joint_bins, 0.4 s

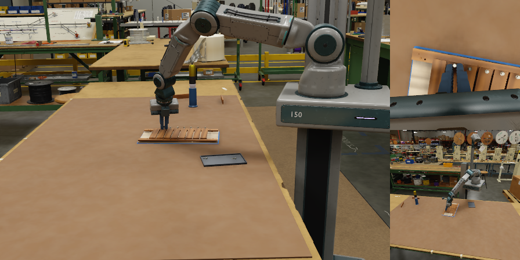R joints 86 73 -30 75 26 26 37, -148 -624 35, -30 -16 -94, -46 89 0, 6. Torso joints 611. Base. Camera 1535 27 547, -92 -28 -28, -29 96 -2

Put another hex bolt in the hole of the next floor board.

128 128 128 129 128 128 128 49 128 128 128 128
